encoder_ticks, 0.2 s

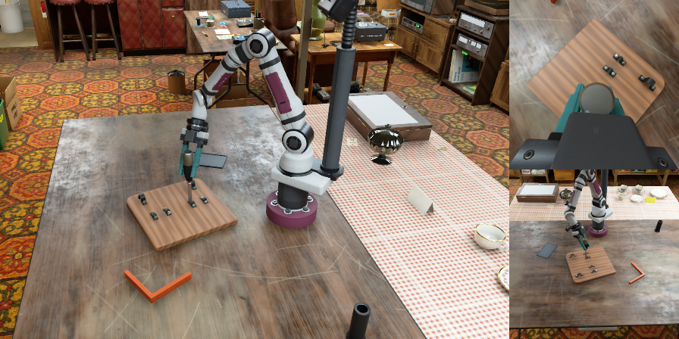R joints 82 21 122 29 55 -139, 169 -301 145, 50 9 -86, 18 -98 0, 32. Camera 1142 506 932, -74 -42 -52, -51 86 3
2976,2283,3437,2374,2679,463,32

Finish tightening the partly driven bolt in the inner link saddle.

2972,2280,3437,2364,2680,477,0
